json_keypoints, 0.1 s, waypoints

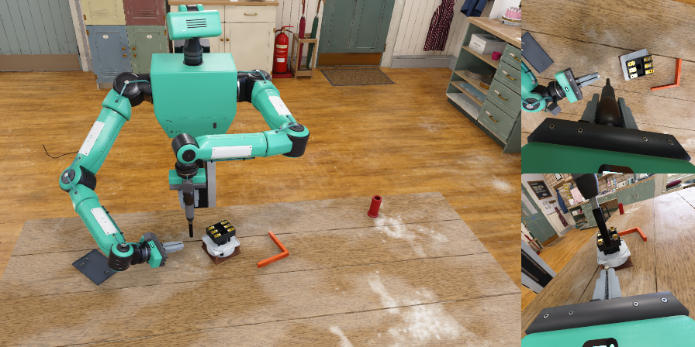R 579 -89 101, -43 85 -30, 91 41 -13, 3. L 574 -45 287, 0 0 -100, 1 100 0, 34. Base. Camera 1636 -33 1166, -80 16 -58, 16 99 5
{"right": {"points": [629.6, -191.3, 136.7, 568.2, -93.6, 102.0, 588.9, -84.3, 99.1]}, "left": {"points": [573.9, -45.4, 407.3, 573.8, -17.8, 287.4, 573.3, -71.9, 287.2]}, "base": [0.0, 0.0, 0.000]}

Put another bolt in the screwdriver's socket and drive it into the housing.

{"right": {"points": [624.5, -169.6, 133.5, 564.2, -69.4, 104.8, 582.1, -60.7, 104.5]}, "left": {"points": [574.1, -45.0, 408.3, 573.3, -22.7, 288.3, 573.3, -67.6, 288.4]}, "base": [0.1, -0.1, 0.000]}
